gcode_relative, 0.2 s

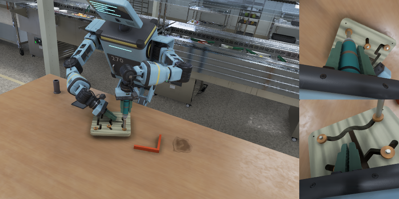R 508 179 54, -28 77 -57, 94 34 0, 3. L 556 276 170, 1 1 -100, 64 -77 0, 30. Base. Camera 1470 762 838, -81 -32 -50, -42 90 11

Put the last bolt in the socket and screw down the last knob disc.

T1 G91 G1 X0.0 Y0.0 Z0.0 A0.0 B0.0 C0.0 S6.7
T2 G91 G1 X-0.1 Y0.1 Z-0.4 A0.0 B0.0 C0.0 S1.4
